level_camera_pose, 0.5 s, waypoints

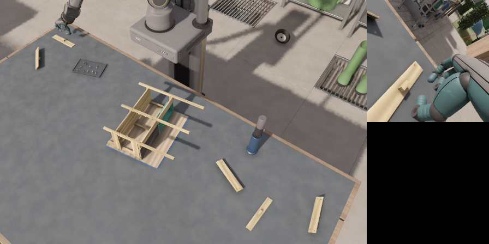R -619 1094 1385, -2 100 8, -86 -6 51, 16, tips 14 19 91, 14 60 92, 5 37 62. Base. Camera 1138, 1 81 59, 100 -1 0
R345774596498600508414494551016t500500500i500500500m500500500 B500500500

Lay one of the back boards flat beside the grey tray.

R342782593500600500417500556016
